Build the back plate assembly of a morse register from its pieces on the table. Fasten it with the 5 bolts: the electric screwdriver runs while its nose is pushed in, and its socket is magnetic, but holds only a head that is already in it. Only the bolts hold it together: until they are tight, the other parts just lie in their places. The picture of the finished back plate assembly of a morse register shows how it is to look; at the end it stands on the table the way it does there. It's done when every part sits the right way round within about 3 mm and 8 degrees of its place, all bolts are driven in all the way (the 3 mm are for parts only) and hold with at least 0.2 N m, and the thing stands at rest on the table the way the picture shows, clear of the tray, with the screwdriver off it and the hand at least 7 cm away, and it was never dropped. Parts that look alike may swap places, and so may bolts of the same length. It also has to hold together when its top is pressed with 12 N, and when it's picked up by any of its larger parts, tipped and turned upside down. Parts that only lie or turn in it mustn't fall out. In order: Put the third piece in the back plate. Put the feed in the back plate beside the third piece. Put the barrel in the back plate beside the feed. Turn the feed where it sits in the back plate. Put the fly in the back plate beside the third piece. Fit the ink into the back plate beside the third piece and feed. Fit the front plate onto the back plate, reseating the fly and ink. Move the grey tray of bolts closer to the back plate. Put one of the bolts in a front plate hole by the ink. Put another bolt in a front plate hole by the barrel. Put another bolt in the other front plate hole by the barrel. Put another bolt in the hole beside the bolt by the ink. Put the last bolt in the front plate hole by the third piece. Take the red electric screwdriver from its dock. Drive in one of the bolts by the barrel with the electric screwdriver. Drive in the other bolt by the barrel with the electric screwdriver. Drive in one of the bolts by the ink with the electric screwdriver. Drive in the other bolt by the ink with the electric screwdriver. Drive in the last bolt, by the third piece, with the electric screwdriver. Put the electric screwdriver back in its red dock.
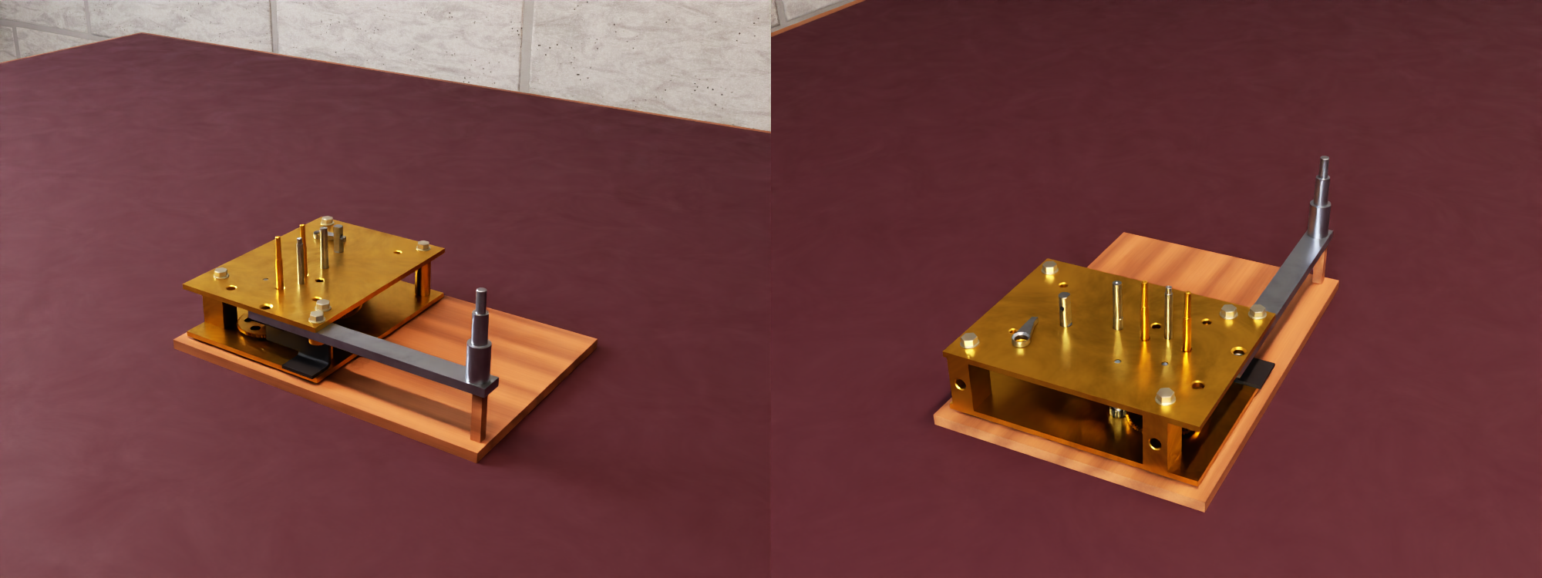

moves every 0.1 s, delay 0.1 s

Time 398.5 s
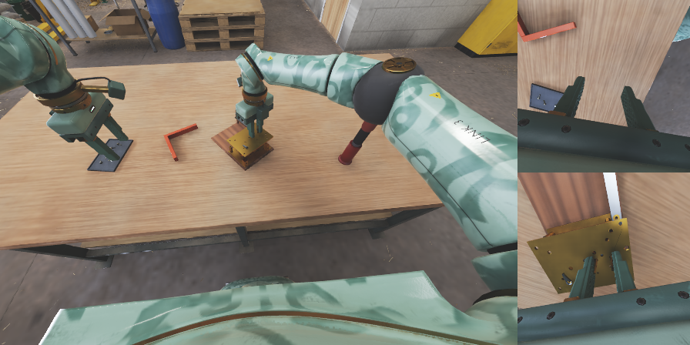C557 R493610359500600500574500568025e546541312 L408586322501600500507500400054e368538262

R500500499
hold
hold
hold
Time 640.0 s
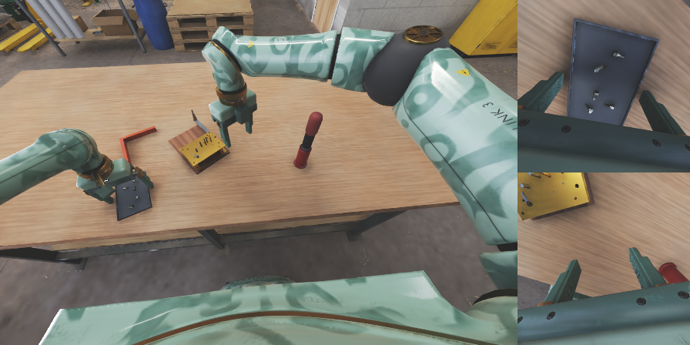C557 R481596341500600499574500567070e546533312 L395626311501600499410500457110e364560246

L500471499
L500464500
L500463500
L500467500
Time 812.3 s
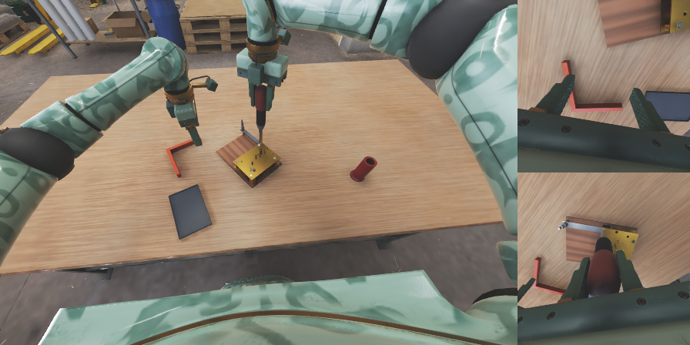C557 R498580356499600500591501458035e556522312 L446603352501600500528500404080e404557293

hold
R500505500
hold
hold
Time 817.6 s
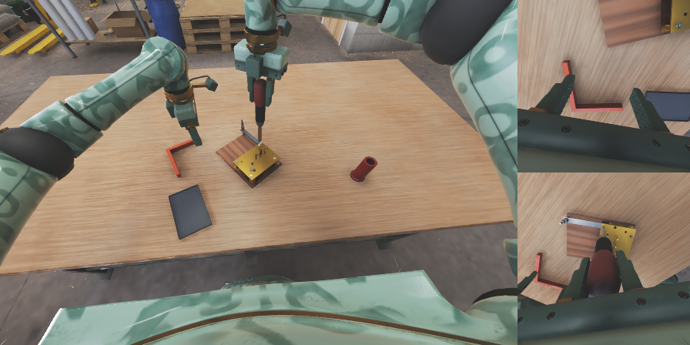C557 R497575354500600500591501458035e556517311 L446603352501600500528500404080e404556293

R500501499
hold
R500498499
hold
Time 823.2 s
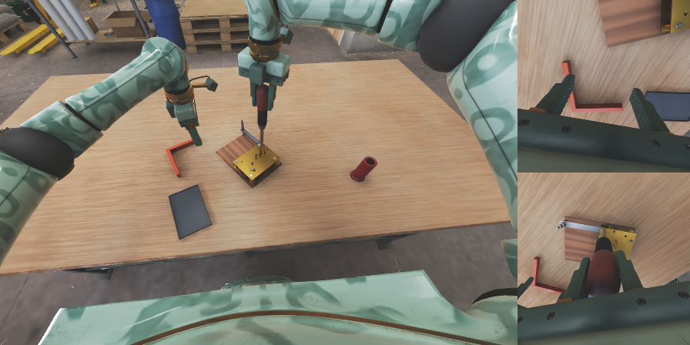C557 R499579355499600500591501458035e557520311 L446603352501600500528500404080e404556293

hold
hold
hold
hold
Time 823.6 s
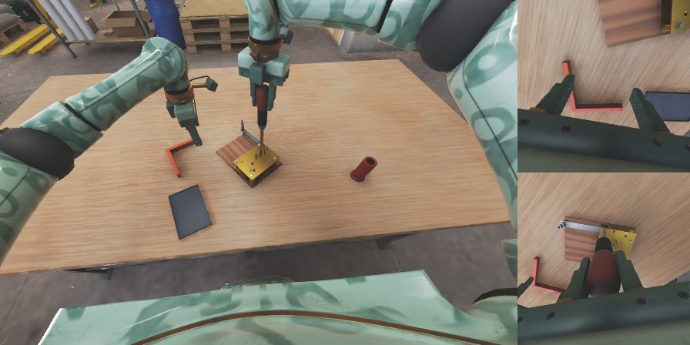C557 R499579355500600500591500458035e557519311 L446603352501600500528500404080e404556293

hold
hold
hold
hold
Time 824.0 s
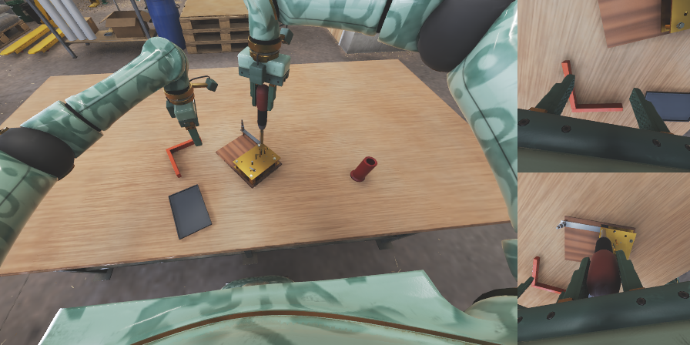C557 R499579355499600500591500458035e557519311 L446603352501600500528500404080e404556293

R501499499
R500499499
hold
R499499500
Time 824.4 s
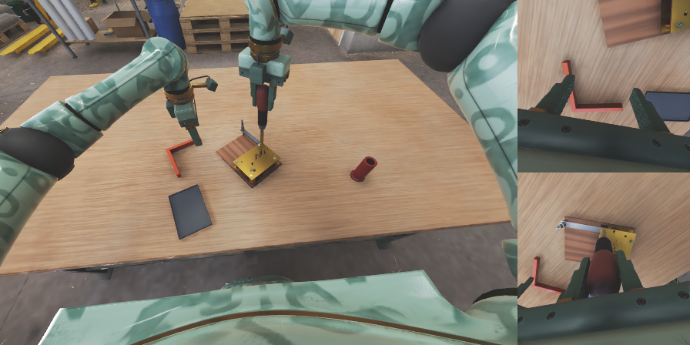C557 R499579355499600500591501458035e557520311 L446603352501600500528500404080e404556293

R499499501
R499499501
R499499500
R499499500
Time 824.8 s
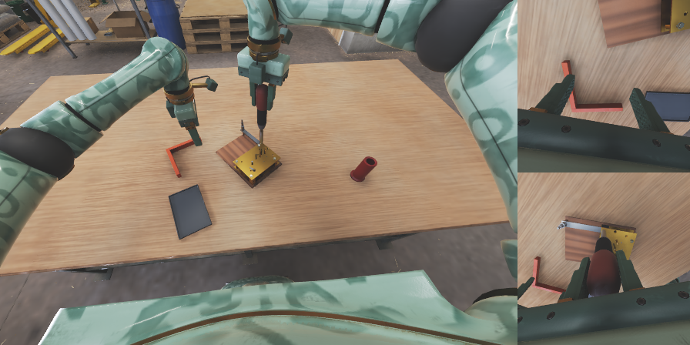C557 R498579356500600500591500458035e556520311 L446603352501600500528500404080e404556293

R499498500
R499498500
hold
hold
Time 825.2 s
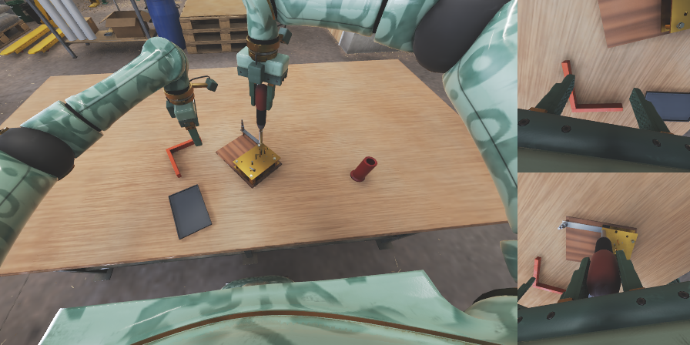C557 R498579356500600500591500458035e555520311 L446603352501600500528500404080e404556293

hold
hold
hold
hold
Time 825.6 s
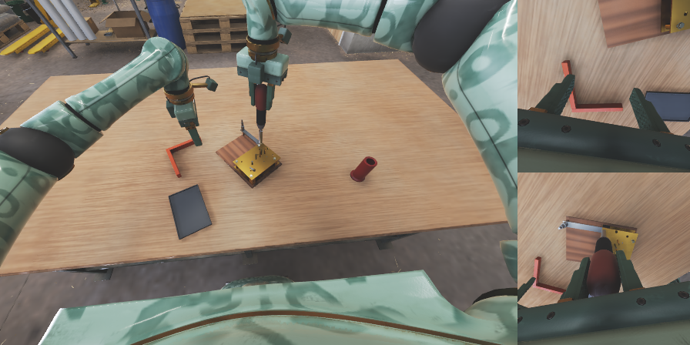C557 R498579356500600500591500458035e555520311 L446603352501600500528500404080e404556293

hold
hold
R500500499
R500503499
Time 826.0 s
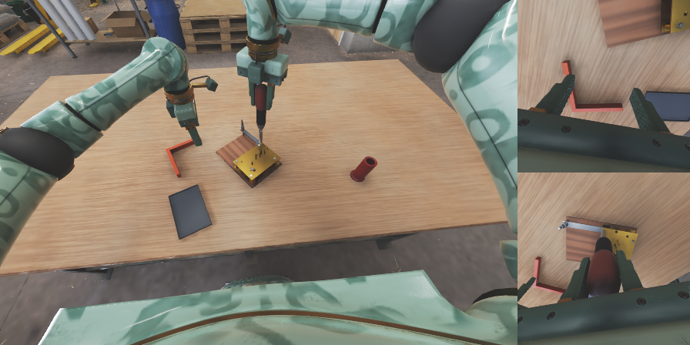C557 R498579356499600500591501458035e555520311 L446603352501600500528500404080e404556293

R500506499
R500506499
hold
R500504499
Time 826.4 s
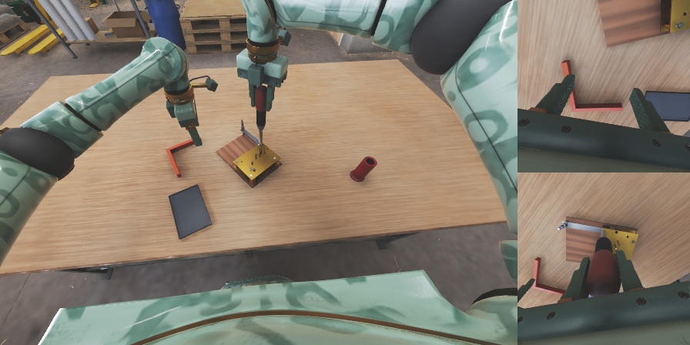C557 R498580356500600500591501458035e555520312 L446603352501600500528500404080e404557293

hold
R500505499
hold
hold
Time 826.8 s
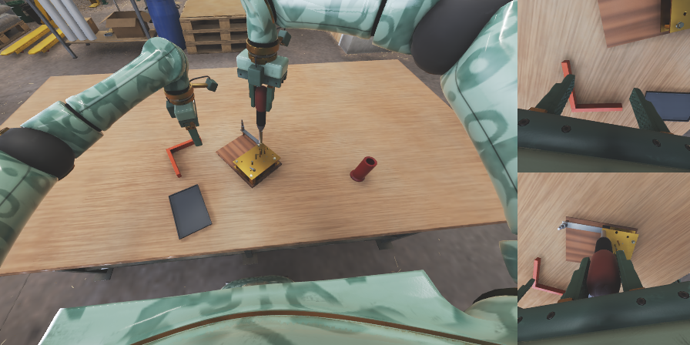C557 R498580356500600501591501458035e555520312 L446603352501600500528500404080e404557294

hold
R500505500
hold
R500506499
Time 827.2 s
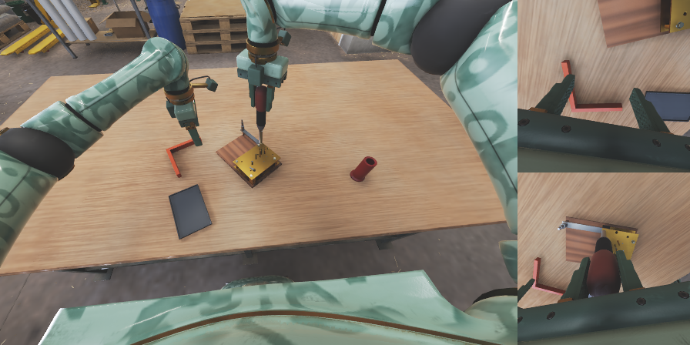C557 R498580356500600500591500458035e555521312 L446603352501600500528500404080e404557294

hold
R500505499
hold
hold
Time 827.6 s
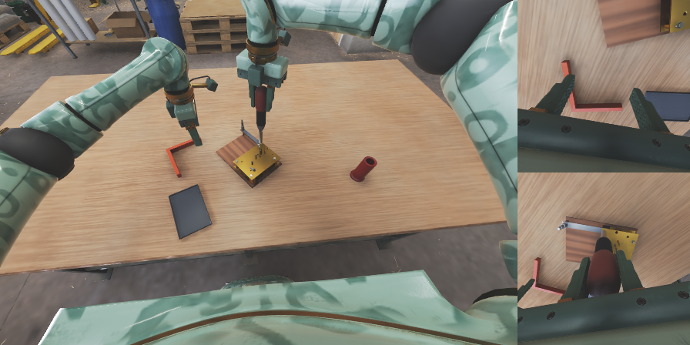C557 R498580356500600501591501458035e555520312 L446603352501600500528500404080e404557294

hold
hold
R500506500
hold
R500505499
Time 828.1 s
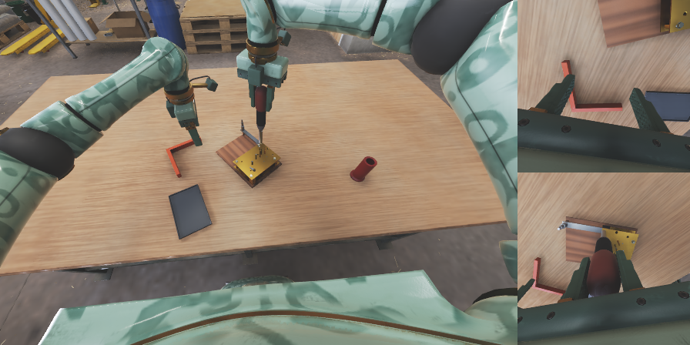C557 R498580356500600501591501458035e555521312 L446603352501600500528500404080e404557294

hold
hold
hold
R500506500
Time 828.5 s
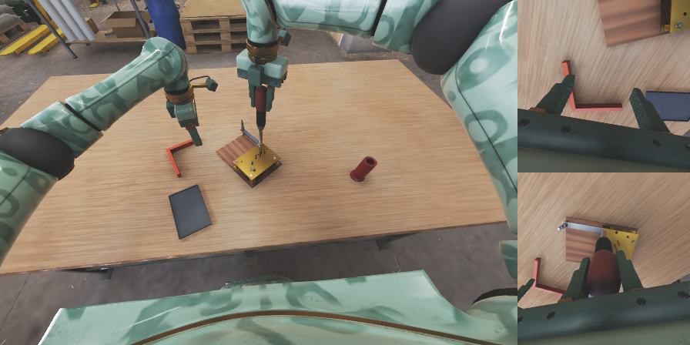C557 R498580356500600501591501458035e555520312 L446603352501600500528500404080e404557294

hold
hold
R500505499
hold
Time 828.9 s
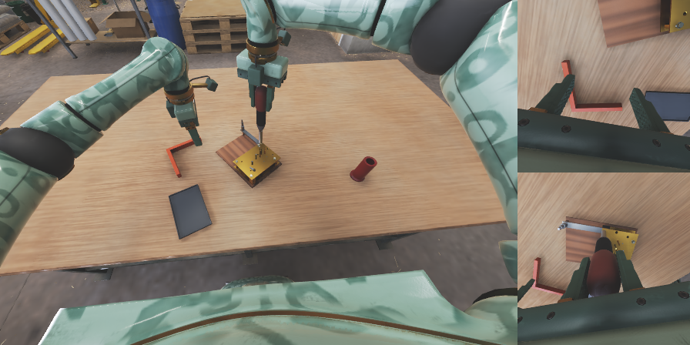C557 R498580356500600500591500458035e555521312 L446603352501600500528500404080e404557294

hold
hold
R500506500
hold
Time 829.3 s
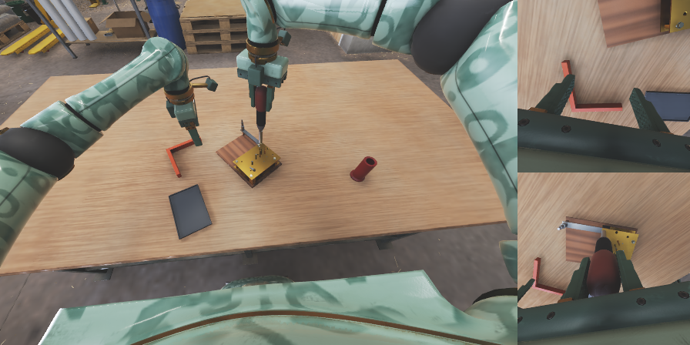C557 R498580356500600501591501458035e555520312 L446603352501600500528500404080e404557294

hold
R500506499
hold
hold
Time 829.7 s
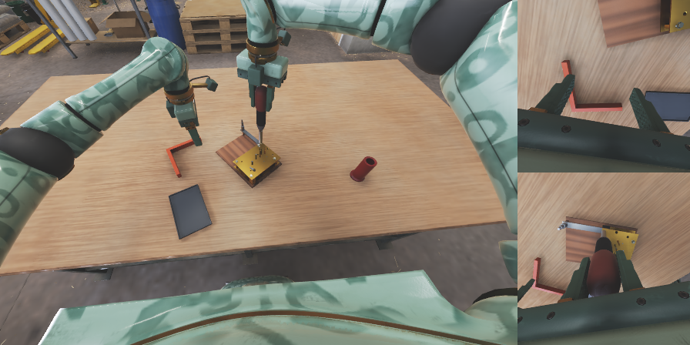C557 R498580356500600501591501458035e555521312 L446603352501600500528500404080e404557294

Re499500500
hold
hold
hold
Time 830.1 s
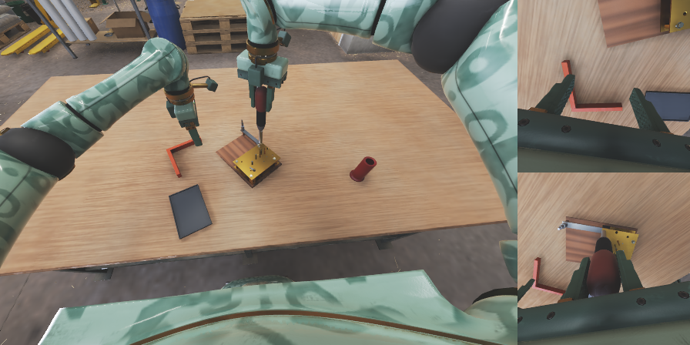C557 R498581357500600501591501458035e555520312 L446603352501600500528500404080e404557294

hold
hold
R500505499
R500504500
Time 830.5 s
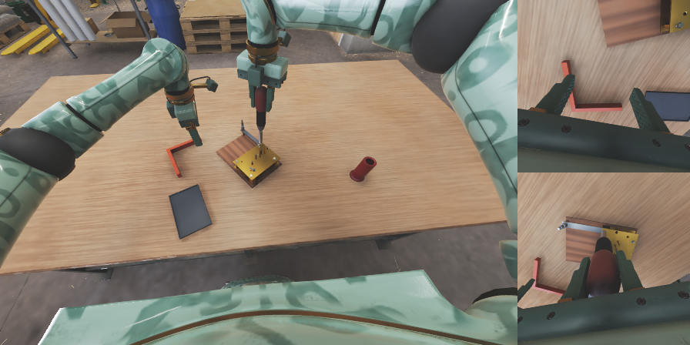C557 R498581356500600501591501458035e555520312 L446603352501600500528500404080e404557294

R500502500
R500500499
R500496499
R499493499
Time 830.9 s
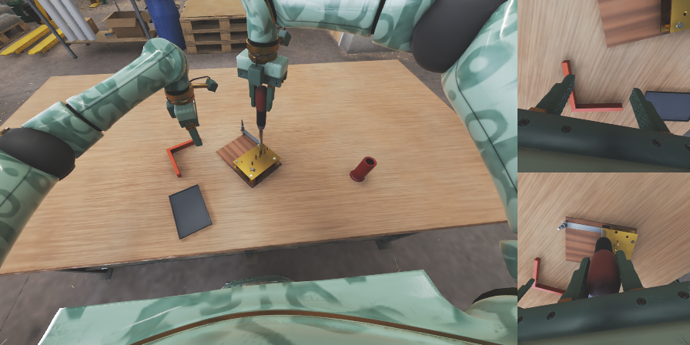C557 R498580356500600500591500458035e555520312 L446603352501600500528500404080e404557293

R499489499
R499485497
R499487495
R499492494
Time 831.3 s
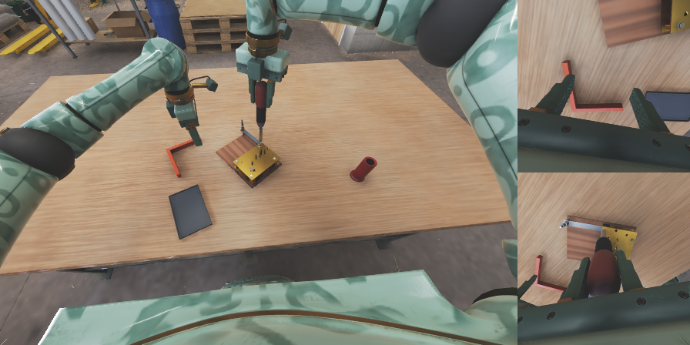C557 R497576356499600500591501458035e555517311 L446603352501600500528500404080e404557293

R499498495
R499502496
R499504497
R500503499
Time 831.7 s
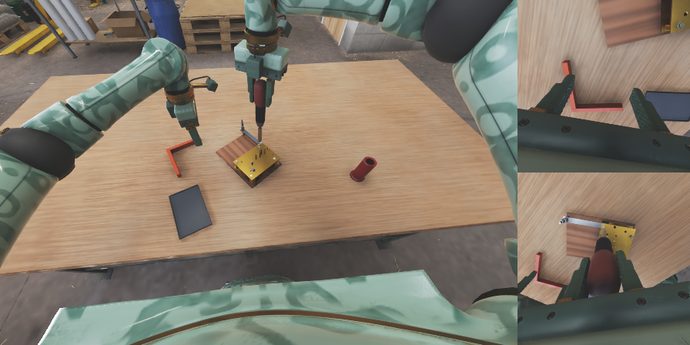C557 R497575354499600500591501458035e556517311 L446603352501600500528500404080e404557293

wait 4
R500499499
hold
hold
hold
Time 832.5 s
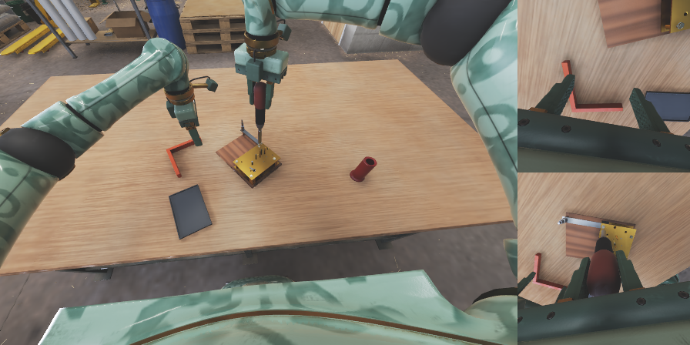C557 R497577354499600500591501458035e556517311 L446603352501600500528500404080e404557293

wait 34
R502500501
R503502502
R503503502
R503502502
R502501502
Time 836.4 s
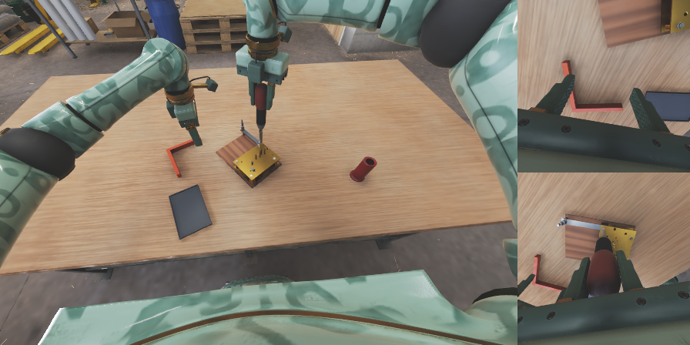C557 R498578355499600500591500458035e556518311 L446603352501600500528500404080e404557293

R501500501
R501500500
R500500499
R500501499
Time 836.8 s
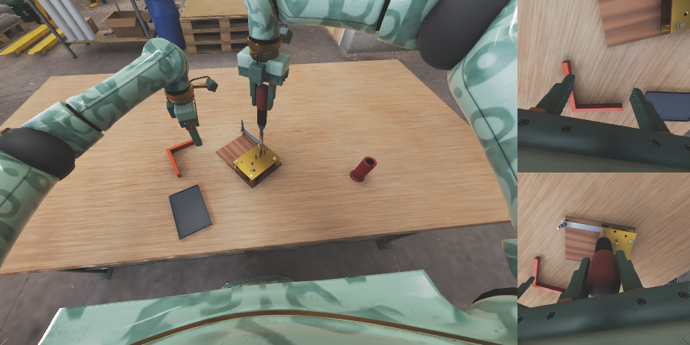C557 R498579356499600500591500458035e556519311 L446603352501600500528500404080e404557293

R500501499
R500498499
hold
hold
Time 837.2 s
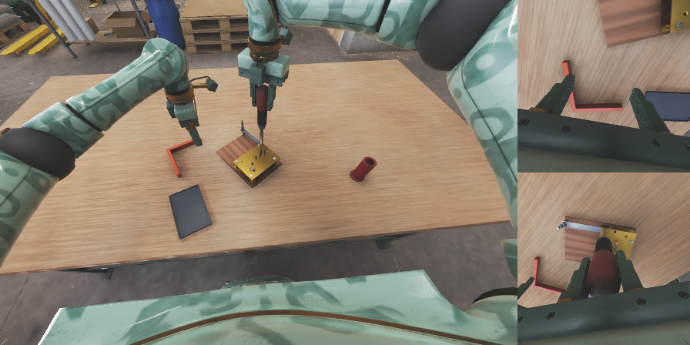C557 R498579356499600500591501458035e556519311 L446603352501600500528500404080e404557293

hold
hold
hold
hold
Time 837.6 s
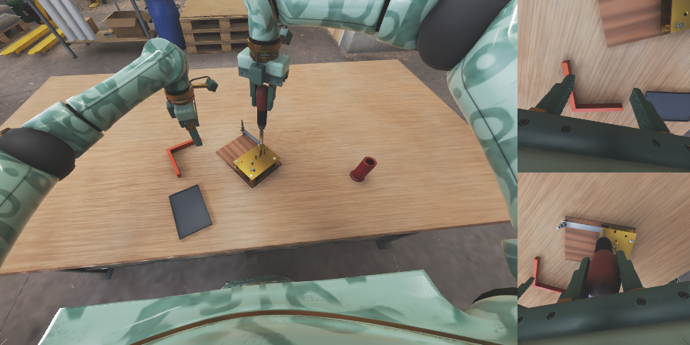C557 R498579356499600500591500458035e556519311 L446603352501600500528500404080e404557293

hold
hold
hold
R500499499
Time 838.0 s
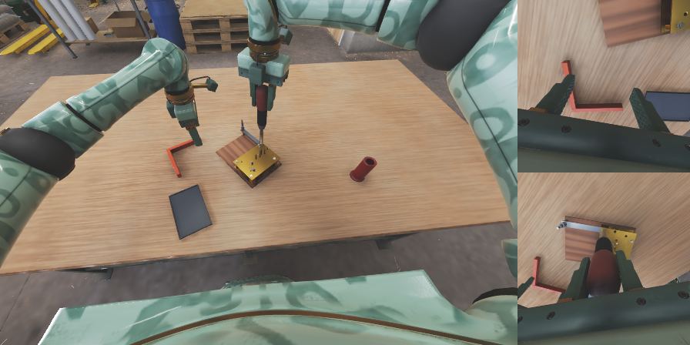C557 R498579356499600500591501458035e556519311 L446603352501600500528500404080e404557293

hold
hold
R499499500
hold
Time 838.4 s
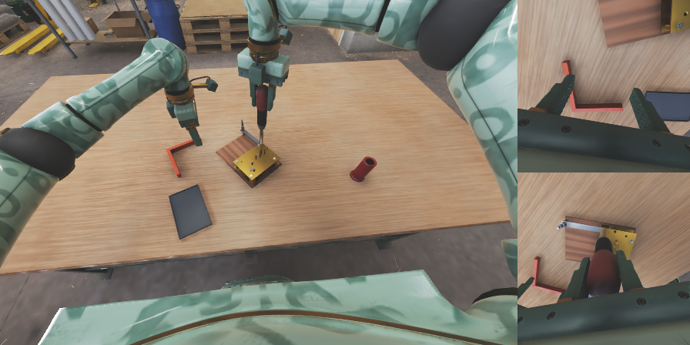C557 R498579356500600500591501458035e556519311 L446603352501600500528500404080e404557293

hold
R499498499
R499498499
R499498500
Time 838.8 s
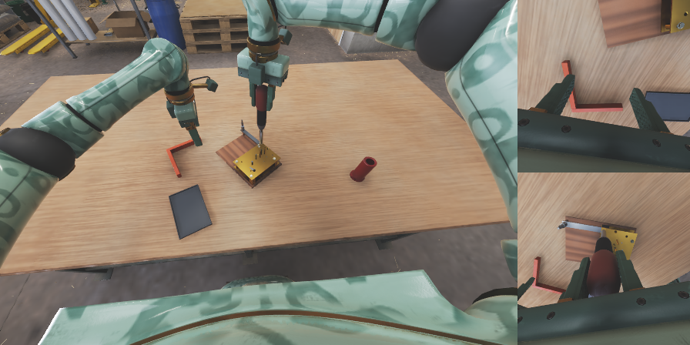C557 R498579356500600500591500458035e556519311 L446603352501600500528500404080e404557293

R499499500
hold
hold
hold
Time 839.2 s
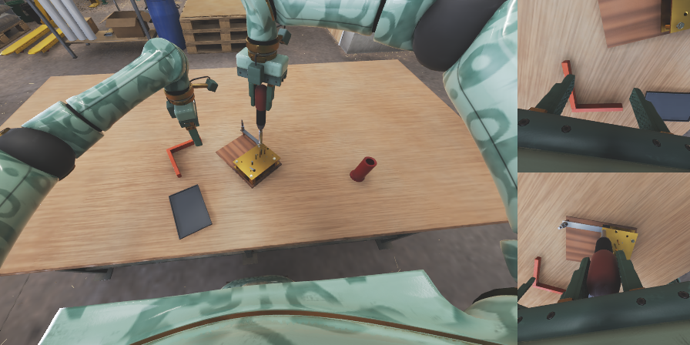C557 R498579356500600500591500458035e555519311 L446603352501600500528500404080e404557293

hold
hold
hold
hold
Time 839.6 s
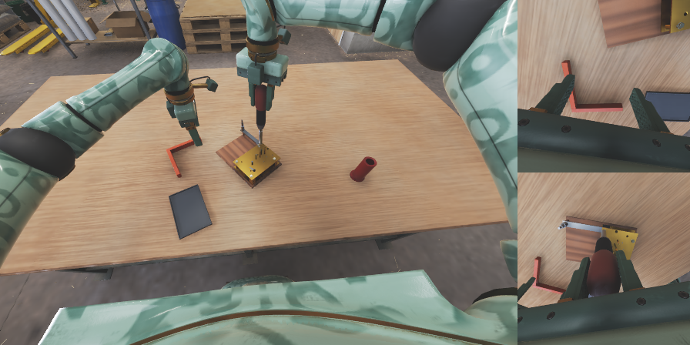C557 R498579356500600500591500458035e555519311 L446603352501600500528500404080e404557293

R500499499
R500501499
R500503499
R500504499
